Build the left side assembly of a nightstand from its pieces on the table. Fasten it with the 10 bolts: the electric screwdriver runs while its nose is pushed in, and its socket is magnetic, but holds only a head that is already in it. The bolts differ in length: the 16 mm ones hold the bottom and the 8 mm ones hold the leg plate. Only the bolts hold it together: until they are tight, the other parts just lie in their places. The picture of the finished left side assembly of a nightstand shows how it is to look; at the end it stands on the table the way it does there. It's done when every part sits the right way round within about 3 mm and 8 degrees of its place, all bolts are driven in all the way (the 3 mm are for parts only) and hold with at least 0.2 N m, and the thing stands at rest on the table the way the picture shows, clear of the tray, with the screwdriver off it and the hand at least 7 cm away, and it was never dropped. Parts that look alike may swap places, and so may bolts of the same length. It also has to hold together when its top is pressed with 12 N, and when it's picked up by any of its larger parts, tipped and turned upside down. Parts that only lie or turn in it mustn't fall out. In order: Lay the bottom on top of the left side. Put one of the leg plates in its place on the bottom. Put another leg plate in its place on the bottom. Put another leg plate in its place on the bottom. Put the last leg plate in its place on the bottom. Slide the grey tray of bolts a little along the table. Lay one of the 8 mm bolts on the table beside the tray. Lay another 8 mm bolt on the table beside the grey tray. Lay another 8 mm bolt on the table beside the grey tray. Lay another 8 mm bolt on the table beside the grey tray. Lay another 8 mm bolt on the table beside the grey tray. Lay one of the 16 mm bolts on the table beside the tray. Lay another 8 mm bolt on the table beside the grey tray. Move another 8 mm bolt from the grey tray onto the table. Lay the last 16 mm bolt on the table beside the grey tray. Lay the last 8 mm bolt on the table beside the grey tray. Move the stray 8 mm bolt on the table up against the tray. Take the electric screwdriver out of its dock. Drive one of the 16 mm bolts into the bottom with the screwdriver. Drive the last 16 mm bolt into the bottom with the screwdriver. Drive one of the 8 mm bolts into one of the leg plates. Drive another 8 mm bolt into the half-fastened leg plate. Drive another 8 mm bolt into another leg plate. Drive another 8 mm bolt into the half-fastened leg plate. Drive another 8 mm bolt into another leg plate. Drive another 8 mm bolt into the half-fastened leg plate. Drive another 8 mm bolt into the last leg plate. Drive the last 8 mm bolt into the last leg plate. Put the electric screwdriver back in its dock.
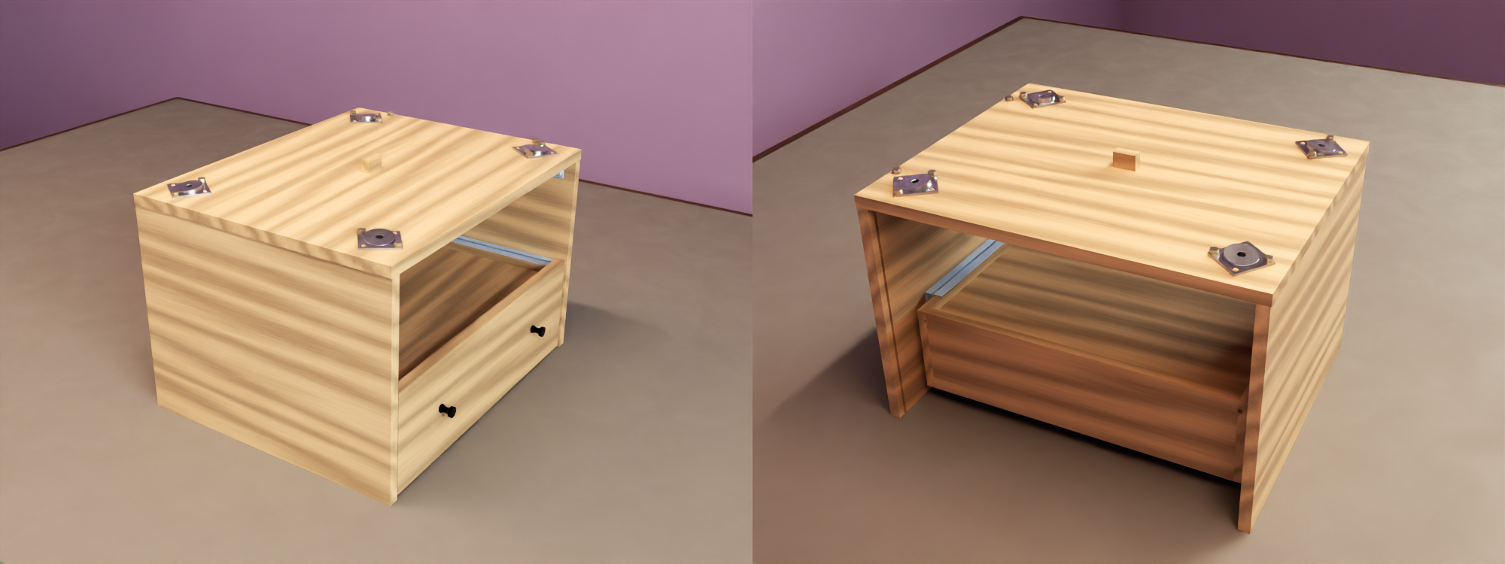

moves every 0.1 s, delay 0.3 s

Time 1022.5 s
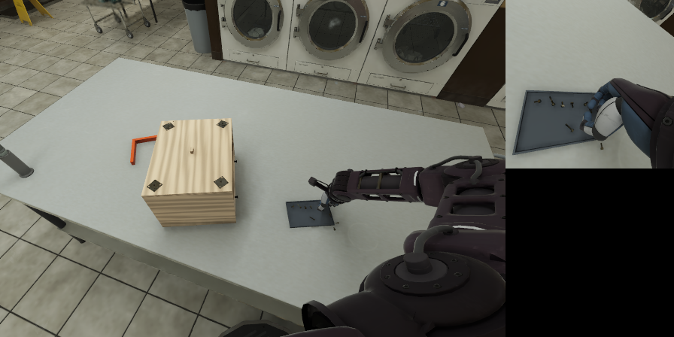C551 R554672350472594481552531580001t515529590i515550592m506537562r492534555l482533550e587576302 E474551

R505510496508518490500
R502510498505511494500
R500506499502505497500
hold
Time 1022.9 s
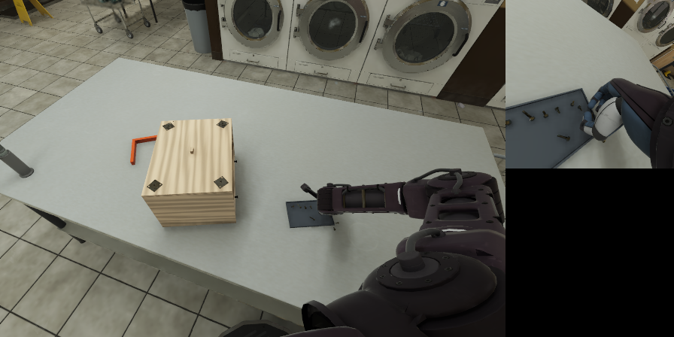C551 R559675349488599504581507559001t515529590i515550592m506537562r492534555l482533550e584583302 E474551

hold
hold
hold
hold
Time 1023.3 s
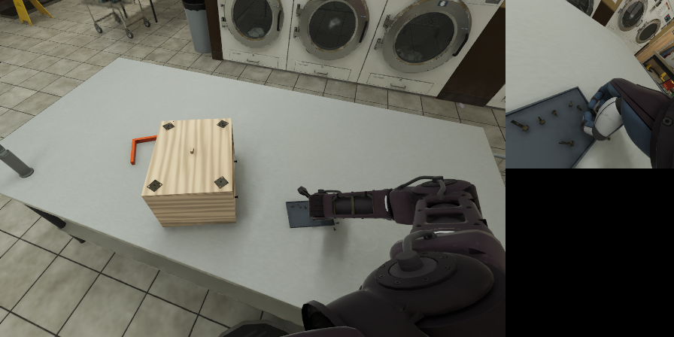C551 R560678348494599510587500550001t515529590i515550592m506537562r492534555l482533550e581587302 E474551

hold
R500500500
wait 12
R498500502
R497501504500501500500
R496501505
R496501504501501500500
R497502503
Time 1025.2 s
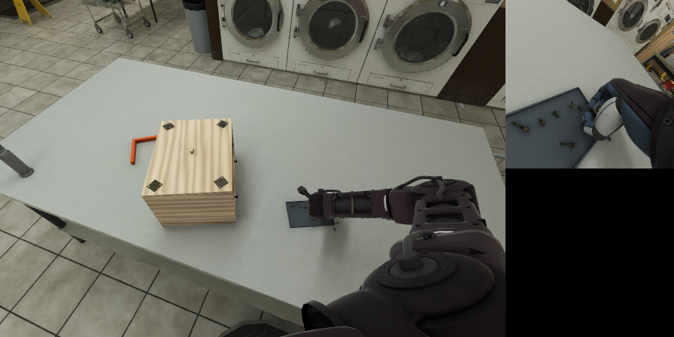C551 R560678349494599509587500550001t515529590i515550592m506537562r492534555l482533550e580587302 E474551

R498502502
R499502501
R499503500
R499503499
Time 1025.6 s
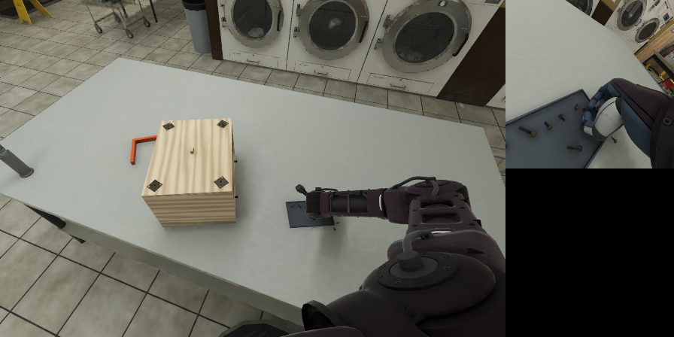C551 R559679351495599510587500549001t515529590i515550592m506537562r492534555l482533550e578589302 E474551

R499502499
R500502499
R499499499
R499499500i500501500
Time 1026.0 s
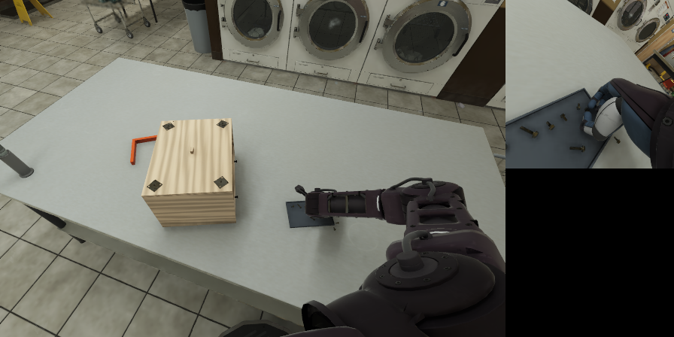C551 R559680351494599510587500549001t515529590i515550592m506537562r492534555l482533550e578590302 E474551

hold
hold
hold
hold
